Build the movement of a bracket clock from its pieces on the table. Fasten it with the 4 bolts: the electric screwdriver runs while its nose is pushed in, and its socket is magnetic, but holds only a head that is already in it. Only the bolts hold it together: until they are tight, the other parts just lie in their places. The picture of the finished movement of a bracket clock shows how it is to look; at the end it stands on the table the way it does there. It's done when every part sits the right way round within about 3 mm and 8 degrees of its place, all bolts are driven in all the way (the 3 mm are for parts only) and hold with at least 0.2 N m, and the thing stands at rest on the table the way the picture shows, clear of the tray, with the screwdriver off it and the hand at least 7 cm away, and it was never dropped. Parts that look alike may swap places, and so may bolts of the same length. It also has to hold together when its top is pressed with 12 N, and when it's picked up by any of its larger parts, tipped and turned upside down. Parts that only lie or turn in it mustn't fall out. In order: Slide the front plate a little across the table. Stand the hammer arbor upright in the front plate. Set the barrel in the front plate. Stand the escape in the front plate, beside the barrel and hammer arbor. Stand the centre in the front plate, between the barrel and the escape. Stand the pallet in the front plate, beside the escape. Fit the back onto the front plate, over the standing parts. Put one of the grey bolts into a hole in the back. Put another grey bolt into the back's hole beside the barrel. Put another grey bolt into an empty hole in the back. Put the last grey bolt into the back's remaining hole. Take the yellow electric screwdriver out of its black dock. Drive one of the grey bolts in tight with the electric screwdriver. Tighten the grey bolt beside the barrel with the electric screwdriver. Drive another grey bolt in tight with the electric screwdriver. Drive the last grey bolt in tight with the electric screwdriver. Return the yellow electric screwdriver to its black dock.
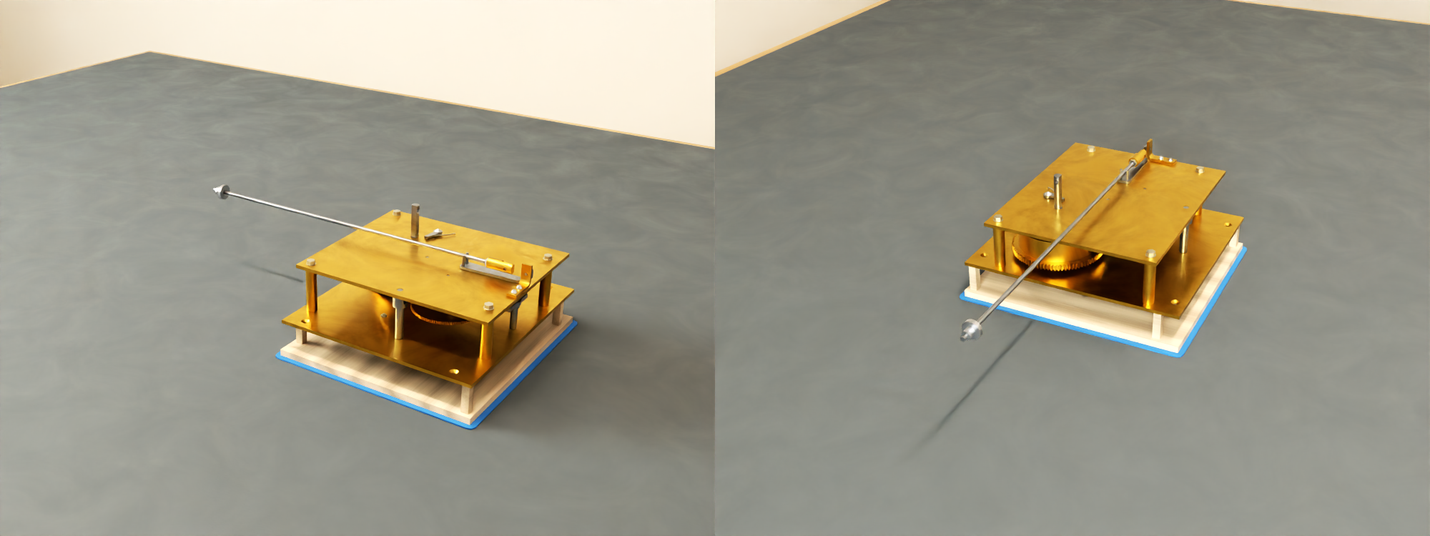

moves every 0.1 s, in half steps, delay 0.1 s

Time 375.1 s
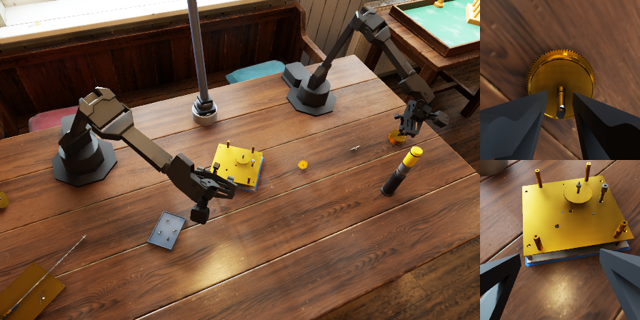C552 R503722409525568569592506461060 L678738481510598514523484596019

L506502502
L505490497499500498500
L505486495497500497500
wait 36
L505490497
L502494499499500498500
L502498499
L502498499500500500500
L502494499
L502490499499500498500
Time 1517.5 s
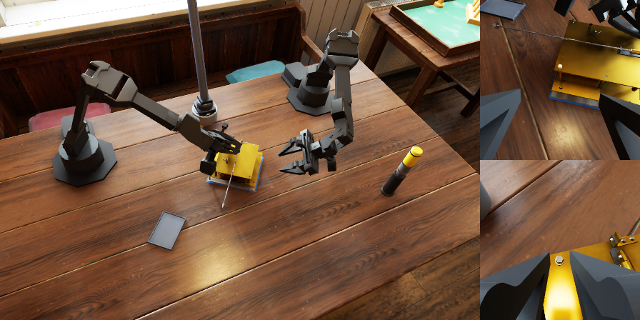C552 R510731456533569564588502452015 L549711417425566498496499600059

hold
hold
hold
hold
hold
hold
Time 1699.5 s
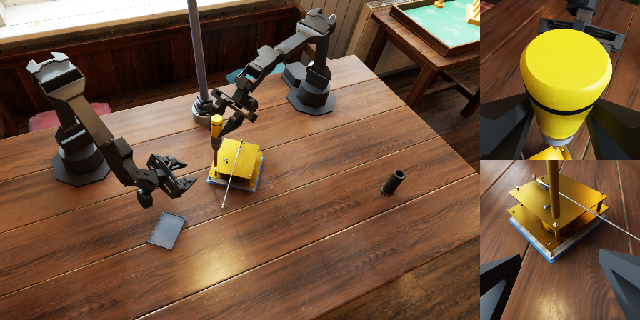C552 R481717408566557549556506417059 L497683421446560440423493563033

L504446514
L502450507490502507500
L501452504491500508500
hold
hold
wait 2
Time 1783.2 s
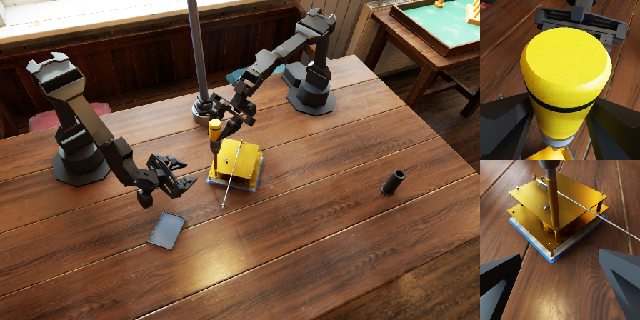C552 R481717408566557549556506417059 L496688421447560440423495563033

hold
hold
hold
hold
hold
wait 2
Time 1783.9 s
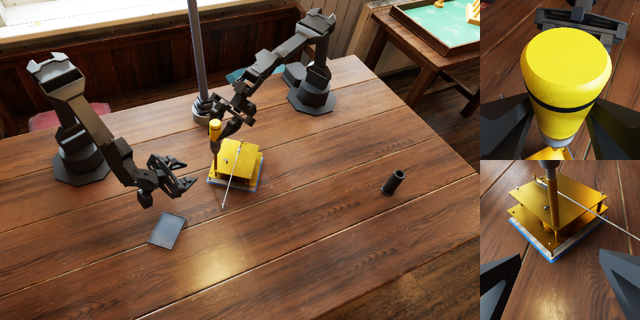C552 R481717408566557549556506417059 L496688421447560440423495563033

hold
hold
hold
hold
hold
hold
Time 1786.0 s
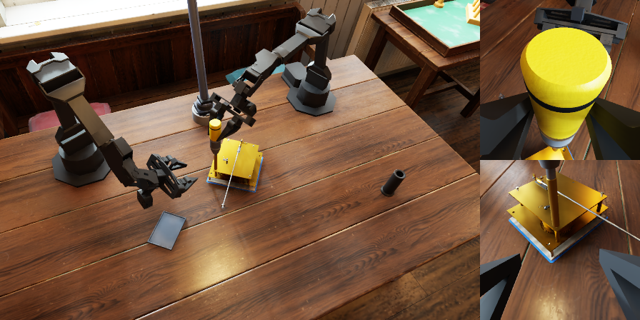C552 R481717408566557549556506417059 L496688421447560440423495563033

hold
hold
hold
hold
hold
hold
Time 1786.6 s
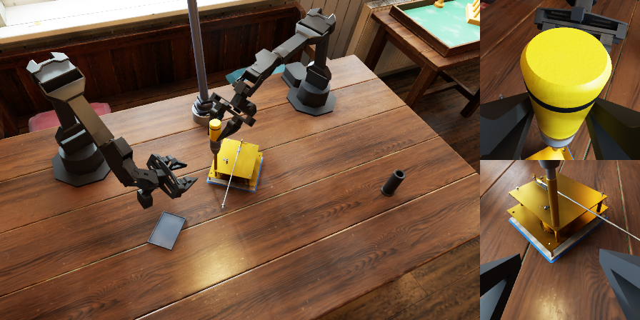C552 R481717408566557549556506417059 L496688421447560440423495563033

hold
hold
hold
hold
hold
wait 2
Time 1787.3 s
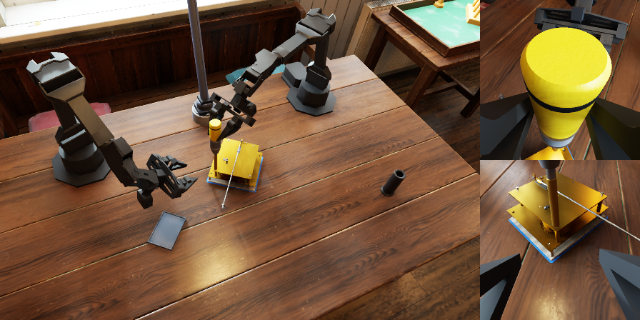C552 R481717408566557549556506417059 L496688421447560440423495563033

hold
hold
hold
hold
hold
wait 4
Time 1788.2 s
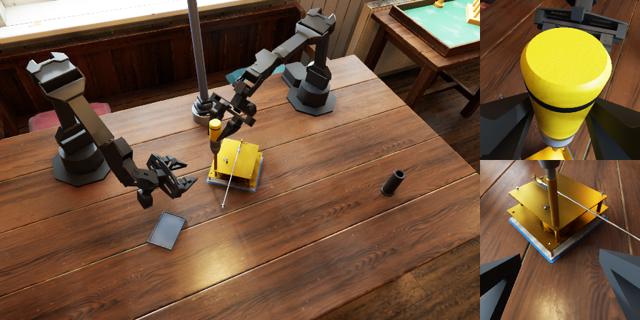C552 R481717408566557549556506417059 L496688421447560440423495563033

hold
hold
hold
hold
hold
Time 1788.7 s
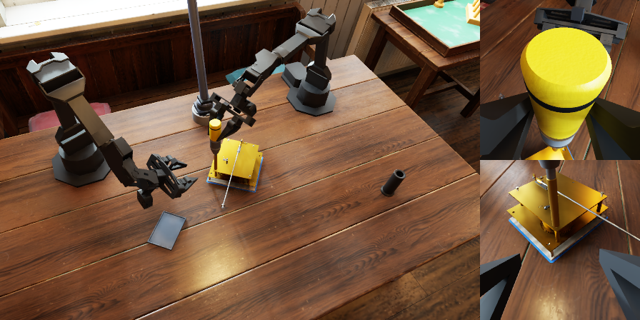C552 R481717408566557549556506417059 L496688421447560440423495563033

hold
hold
hold
hold
hold
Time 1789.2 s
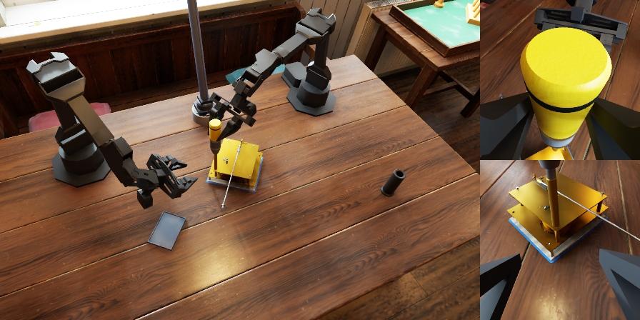C552 R481717408566557549556506417059 L496688421447560440423495563033

hold
hold
hold
hold
hold
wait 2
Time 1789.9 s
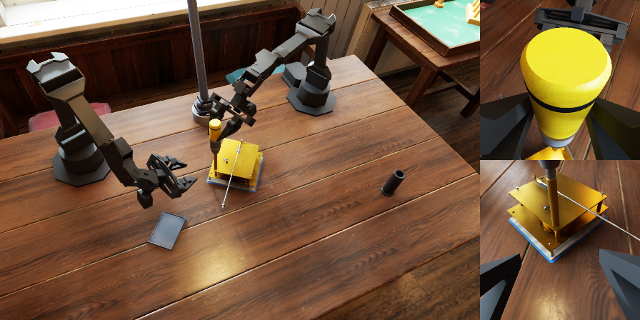C552 R481717408566557549556506417059 L496688421447560440423495563033

hold
hold
hold
hold
hold
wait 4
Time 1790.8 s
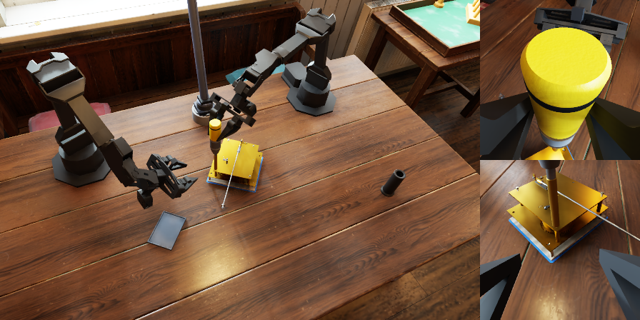C552 R481717408566557549556506417059 L496688421447560440423494563033

hold
hold
hold
hold
hold
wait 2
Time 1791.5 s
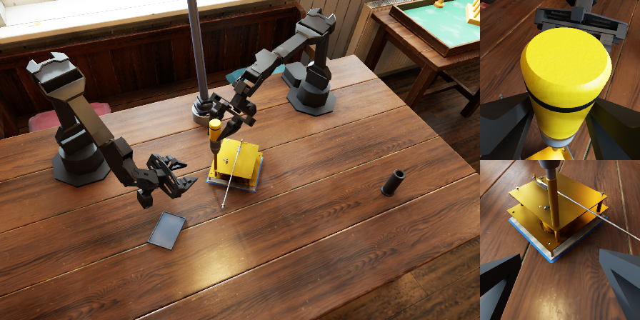C552 R481717408566557549556506417059 L496688421447560440423494563033

hold
hold
hold
hold
hold
hold
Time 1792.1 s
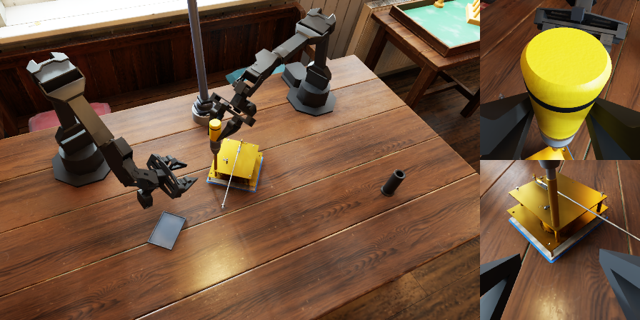C552 R481717408566557549556506417059 L496688421447560440423494563033

hold
hold
hold
hold
hold
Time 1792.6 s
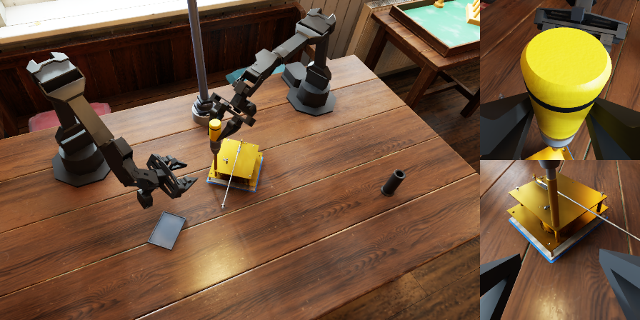C552 R481717408566557549556506417059 L496688421447560440423494563033

hold
hold
hold
hold
hold
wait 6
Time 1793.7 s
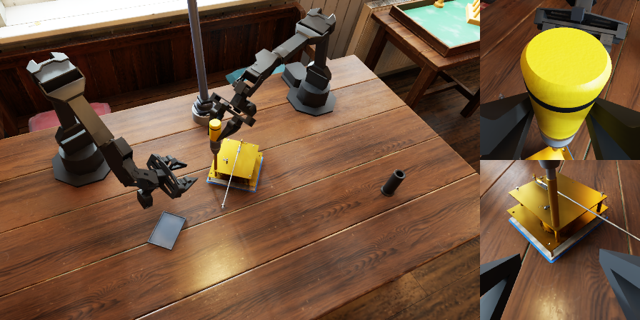C552 R481717408566557549556506417059 L496688421447560440423494563033

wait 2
L499470498495500505500
L500478500497500503500
L500486500498500501500
L500496500500500500500
L502506501501500498500
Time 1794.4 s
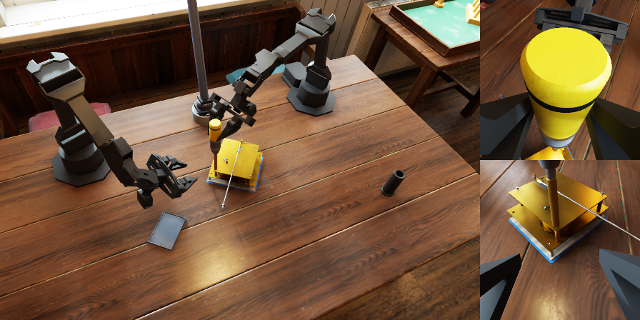C552 R481717408566557549556506417059 L496688421447560440423495563033

L501516498
L501524496504500495500
L501532498
L501534498506500493500
L502534499
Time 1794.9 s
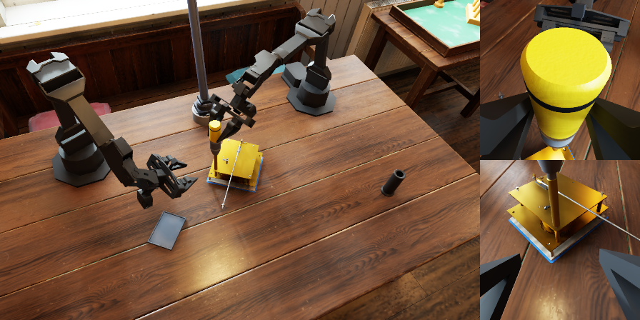C552 R481717408566557549556506417059 L496689421447561441423495563033

hold
L503534497
L503534497504500493500
L505534497
L505534495
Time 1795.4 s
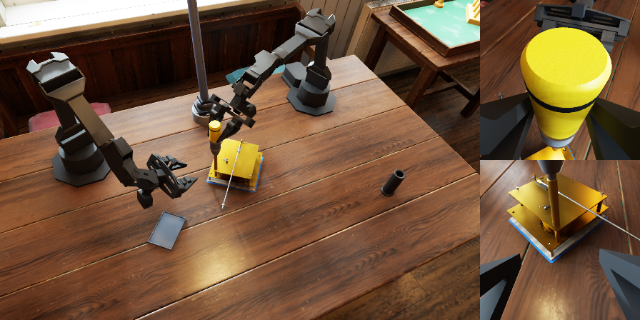C552 R481717408566557549556506417059 L496689421447561441423495563033

hold
L507534496
hold
hold
hold
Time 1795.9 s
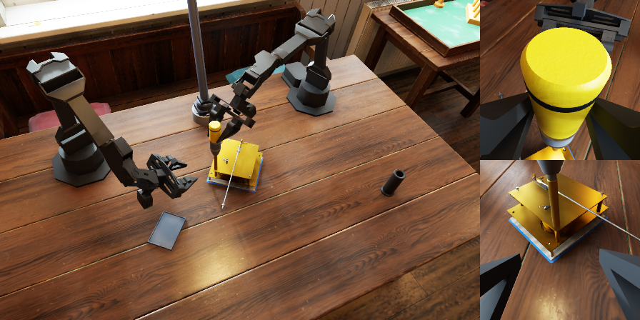C552 R481717408566557549556506417059 L496689421447561441423495563033

hold
hold
hold
hold
hold
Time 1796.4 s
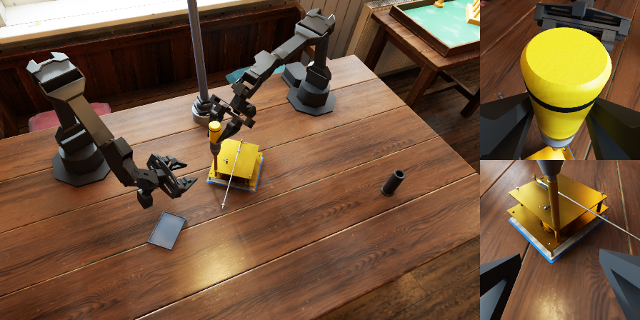C552 R481717408566557549556506417059 L496690421447561441423495563033

hold
hold
hold
hold
L507530496504500493500
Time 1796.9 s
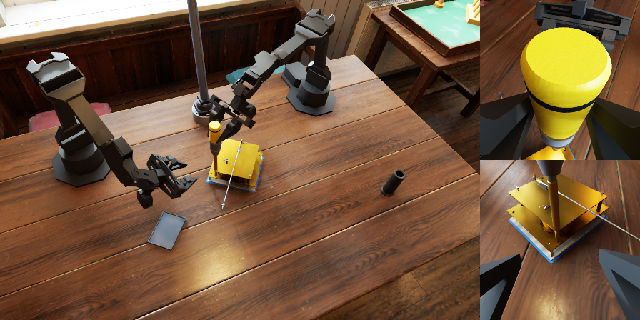C552 R481717408566557549556506417059 L496690421447561441423495563033

hold
hold
hold
hold
hold
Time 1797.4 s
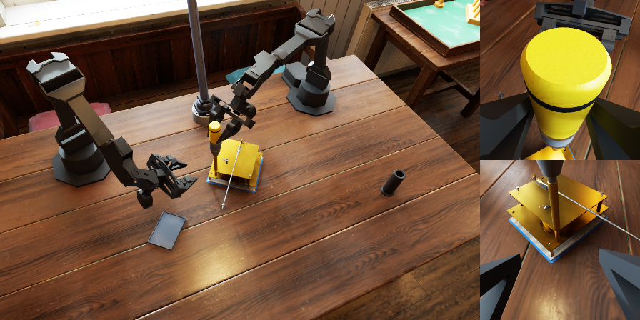C552 R481717408566557549556506417059 L496690421448561441423495563033

hold
hold
hold
hold
hold
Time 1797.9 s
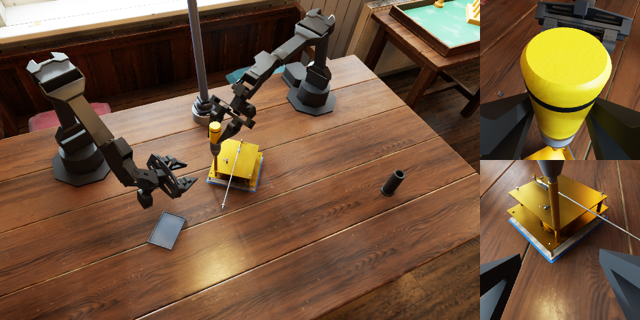C552 R481717408566557549556506417059 L496690421448561441422494562033

hold
hold
hold
hold
hold
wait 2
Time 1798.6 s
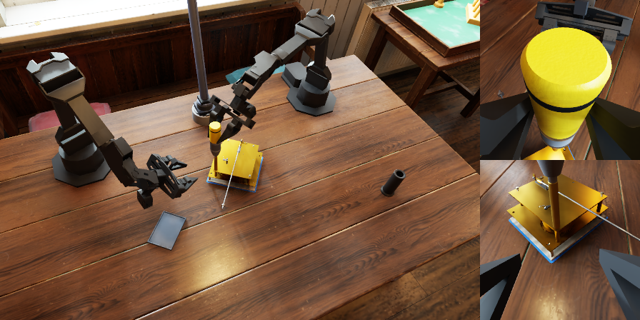C552 R481717408566557549556506417059 L496690421448561441422494563033

hold
hold
hold
hold
hold
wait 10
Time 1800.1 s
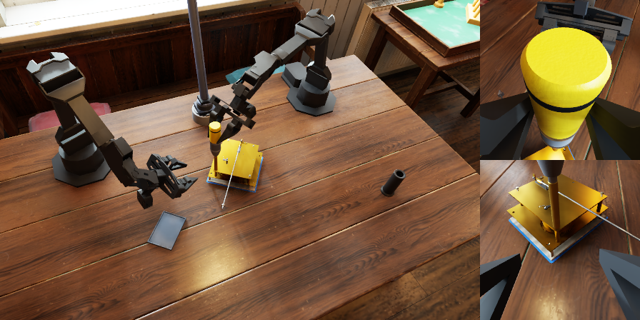C552 R481717408566557549556506417059 L496690421448561441422494563033

hold
hold
hold
hold
hold
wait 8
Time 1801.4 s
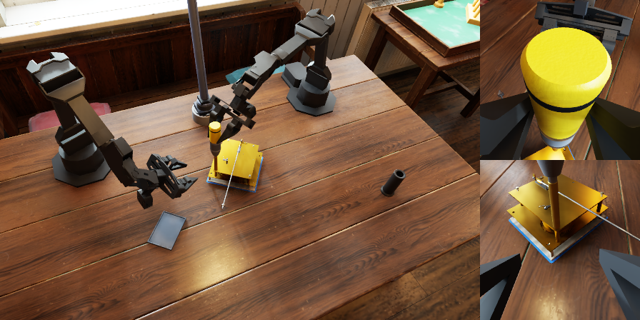C552 R481717408566557549556506417059 L496690421448561441422494563033

hold
hold
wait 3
L507524498
L507494498499502496500
L506454500496502501500
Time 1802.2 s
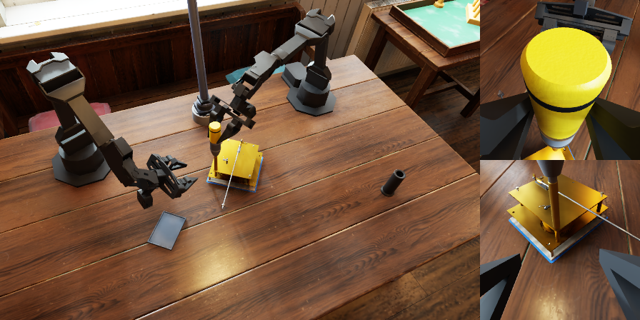C552 R481717408566557549556506417059 L496690421448561441422494563033

L506414502492500506500
L509380505488500511500
L525358499486500513500
L549350495486504513500
L584368489485506510500
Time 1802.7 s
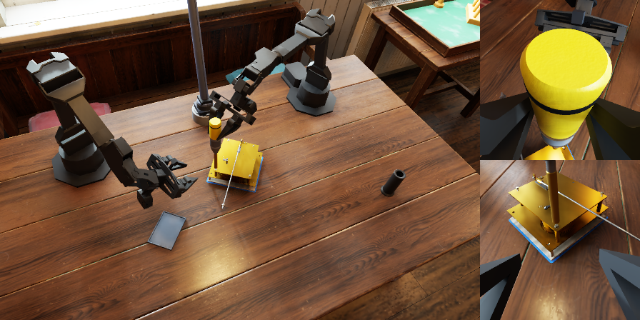C552 R481717408566557549556506417059 L496685421448562441423494563033

L611396482487506511500
L626420482487504511500
L624438490487504511500
L607452497487504511500
L582464503484504512500
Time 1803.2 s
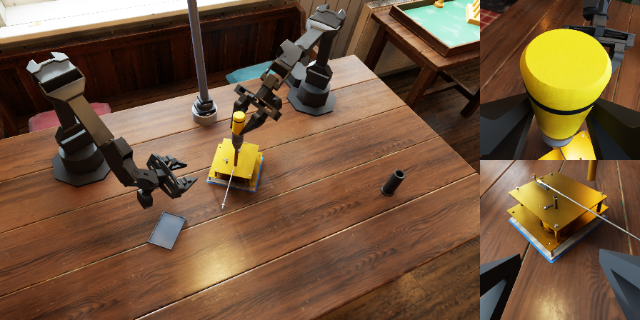C552 R481717408566557549556506417059 L515676417444560442426497568033

L551490502488502511500
L526514497493498509500
L509508498496498507500
L502490501496498505500
L501468502495500505500
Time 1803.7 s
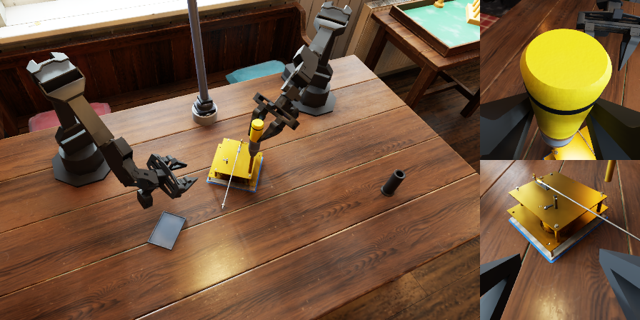C552 R481717408566557549556506417059 L525682416442557442428497569033

L501454502492500506500
L501452504
L501450502
hold
hold
hold
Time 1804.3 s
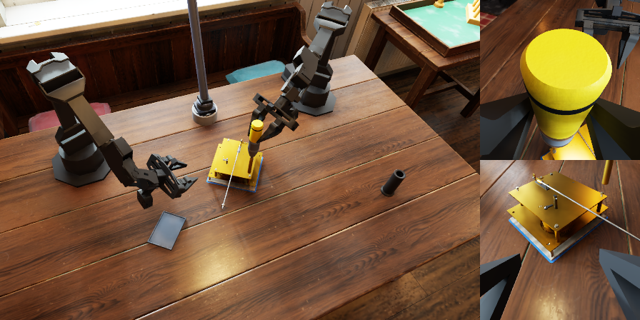C552 R481717408566557549556506417059 L525682416442558443428496569033

hold
hold
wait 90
L502470499493498504500
L504490495495498503500
L504502495498498501500
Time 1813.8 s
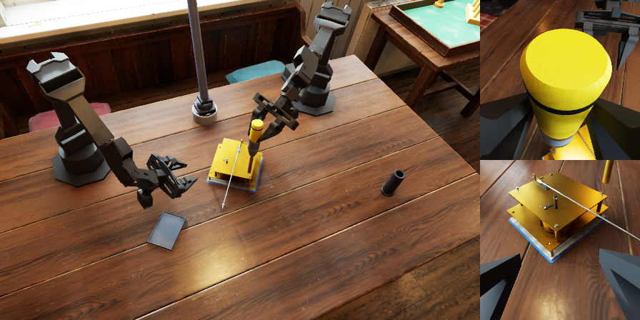C552 R481717408566557549556506417059 L525682416442557443428496569033

L505508495
L505502495
hold
L503476497
L502464501493498504500
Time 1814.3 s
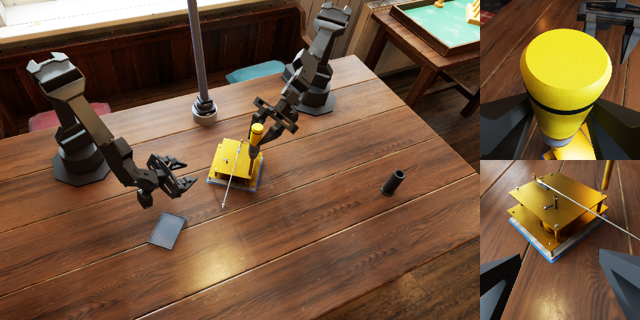C552 R481717408566557549556506417059 L526686416442558443428496569033

L502462501
L502460501
hold
hold
hold
hold
hold
hold
hold
hold
L499460502
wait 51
L497460503
L495460505
L495460505493502504500
L495460505
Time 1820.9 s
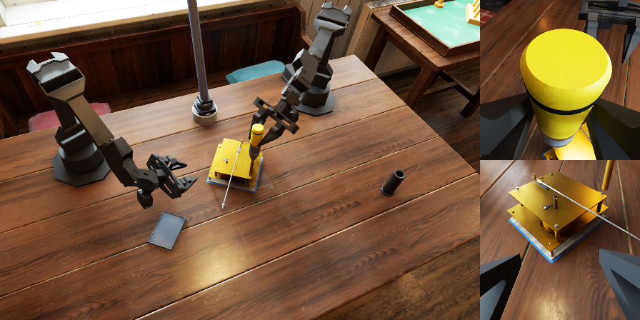C552 R481717408566557549556506417059 L526686416443559443427496569033

hold
L500458500492500506500
hold
hold
hold
